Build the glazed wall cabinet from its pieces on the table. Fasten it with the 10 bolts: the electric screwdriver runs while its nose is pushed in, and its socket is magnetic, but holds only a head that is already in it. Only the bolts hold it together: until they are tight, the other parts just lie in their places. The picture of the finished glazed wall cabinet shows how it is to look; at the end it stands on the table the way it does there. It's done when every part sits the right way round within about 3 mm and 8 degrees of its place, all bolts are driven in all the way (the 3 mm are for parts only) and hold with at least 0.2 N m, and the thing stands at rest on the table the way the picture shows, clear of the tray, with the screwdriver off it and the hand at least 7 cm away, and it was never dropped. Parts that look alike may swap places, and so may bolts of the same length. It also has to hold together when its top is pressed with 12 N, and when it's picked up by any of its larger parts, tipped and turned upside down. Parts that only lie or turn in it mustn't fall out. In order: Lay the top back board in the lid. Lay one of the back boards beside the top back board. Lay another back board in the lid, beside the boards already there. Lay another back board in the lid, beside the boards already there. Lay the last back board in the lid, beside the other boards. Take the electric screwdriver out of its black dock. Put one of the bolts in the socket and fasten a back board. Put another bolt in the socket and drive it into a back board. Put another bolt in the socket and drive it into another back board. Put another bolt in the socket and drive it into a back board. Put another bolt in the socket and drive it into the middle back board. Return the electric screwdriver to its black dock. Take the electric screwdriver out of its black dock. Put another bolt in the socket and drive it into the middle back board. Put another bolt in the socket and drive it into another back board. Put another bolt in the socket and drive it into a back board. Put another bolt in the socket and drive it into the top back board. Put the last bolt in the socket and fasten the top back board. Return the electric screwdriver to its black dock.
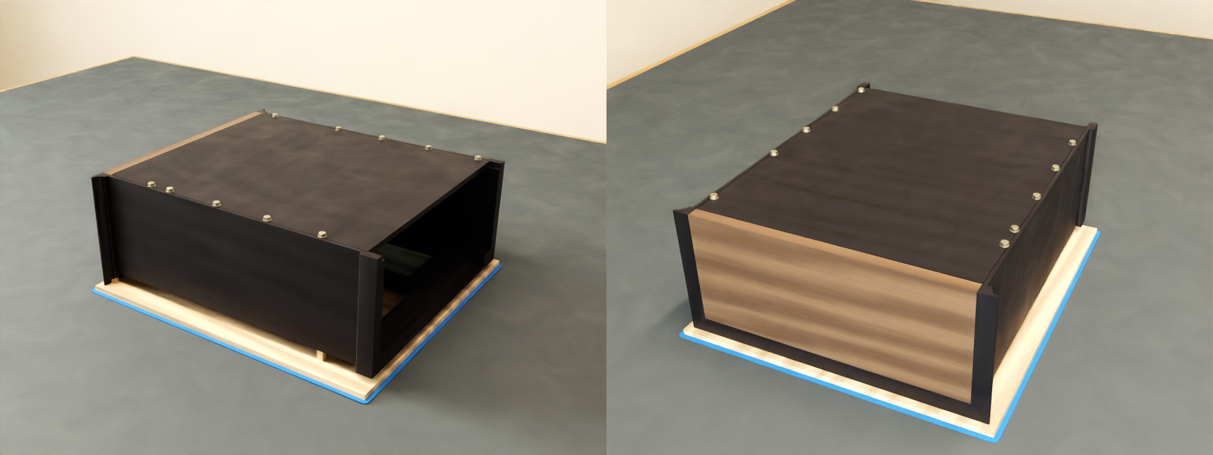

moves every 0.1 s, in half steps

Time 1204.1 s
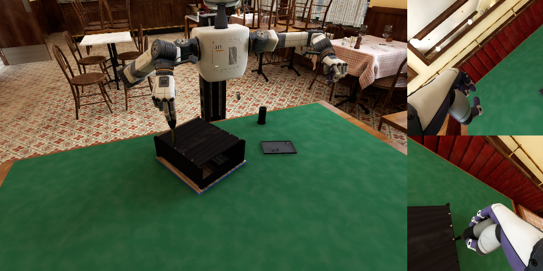C533 R467600441500600505500505400026t515523624i524563626m507565625r489543556l478541551e414588516 L639602504502587450498550587005t518468606i518438608m506456574r490460566l478461559e660579628

hold
Rt502524493
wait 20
Rt503524493
L494506498506496508500
L489516495511492520500
L484524491515488527500
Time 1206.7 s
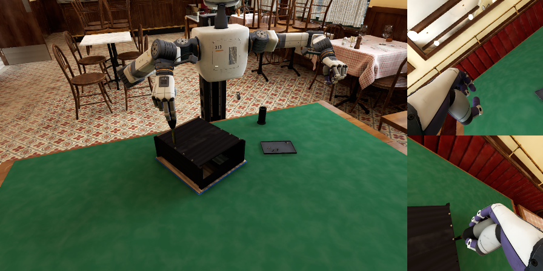C533 R467600441500600505500505400026t516523624i524563626m507565625r489543556l478541551e414588516 L638604503496589454490545589005t518468606i518438608m506456574r490460566l478461559e661580627

Rt502524493 L482528490518486529500
L480526492520486529500
L480526492520486529500
L480528490521486527500
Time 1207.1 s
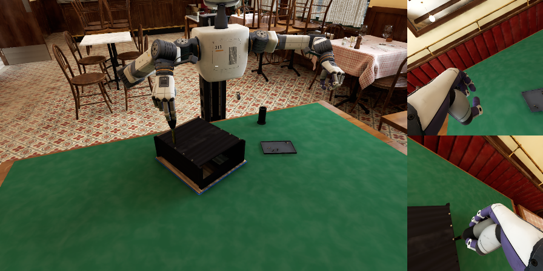C533 R467600441500600505500505400026t516523624i524563626m507565625r489543556l478541551e414587516 L633610501481592465474529592005t518468606i518438608m506456574r490460566l478461559e661584620

L478530489522484525500
L476530489523482526500
L476530489524482524500
L476530489525480522500
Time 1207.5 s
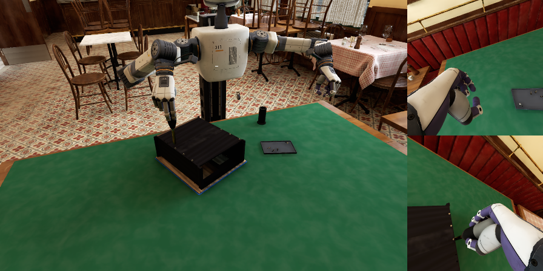C533 R467600441500600505500505400026t516523624i524563626m507565625r489543556l478541551e414587516 L628616500468592477459508591005t518468606i518438608m506456574r490460566l478461559e661588612

L474532488523480520500
L472532487524478518500
L472534487525478514500
L471534487526476512500
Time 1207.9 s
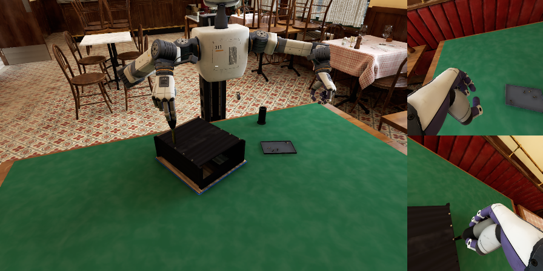C533 R467600441500600505500505400026t516523624i524563626m507565625r489543556l478541551e414587516 L622623497460591487446488583005t518468606i518438608m506456574r490460566l478461559e660592602

L471536487526474510500
L471538487525472508500
L470538489524472503500
L467540490523472499500
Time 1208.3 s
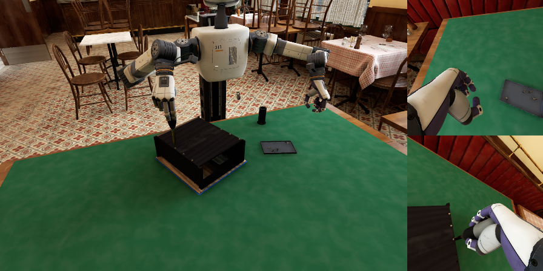C533 R467600441500600505500505400026t516523624i524563626m507565625r489543556l478541551e414587516 L616631495457590495432472568005t518468606i518438608m506456574r490460566l478461559e657595590

L468540488522470496500e476510436
L464542489519468493500
Rt501524493 L462540488518468489500
L461540490515468486500
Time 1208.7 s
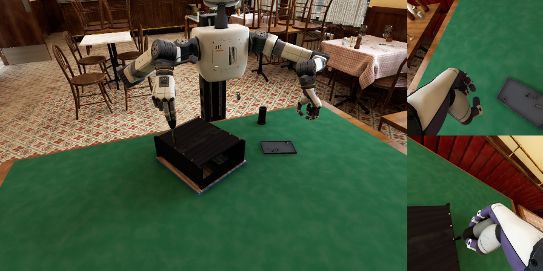C533 R467600441500600505500505400026t516523624i524563626m507565625r489543556l478541551e414587516 L610638493462592498419468550005t518468606i518438608m506456574r490460566l478461559e651598577

L462540488512468483500
L461540490506470479500
Rm499487494 L461538490503470476500
L463536491501470475500
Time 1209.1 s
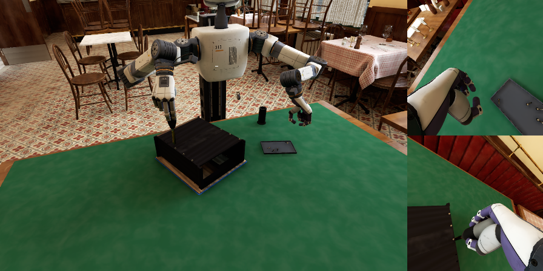C533 R467600441500600505500505400026t515523624i524563626m507565625r489543556l478541551e414587516 L602647491477597496406479527005t518468606i518438608m506456574r490460566l478461559e643602565

L463534491497472474500e452508444
L465536491494474473500e454496446
L467536490492476472500e453492448
R499496502 L471536493489478474500e452496452
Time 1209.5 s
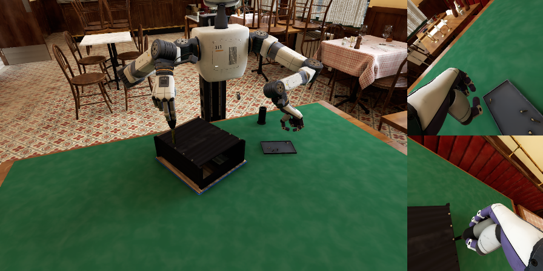C533 R467600441500600505500505400026t515523624i524563626m507565625r489543556l478541551e414587516 L596654488497599489400498509005t518468606i518438608m506456574r490460566l478461559e633603554

L473538494489478476500
L481540494491486483500
L490540497497494491500e474516488
L498528499499498498500
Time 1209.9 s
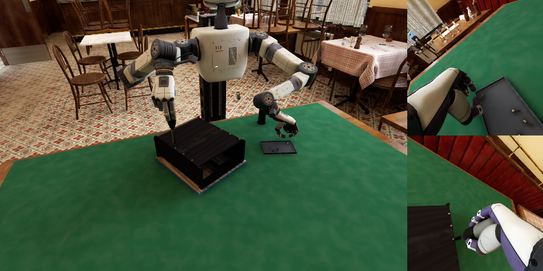C533 R467599441500600505500505400026t515523624i524563626m507565625r489543556l478541551e414588516 L593662487509598485400509501005t518468606i518438608m506456574r490460566l478461559e625606548

hold
hold
hold
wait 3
Rm499488495
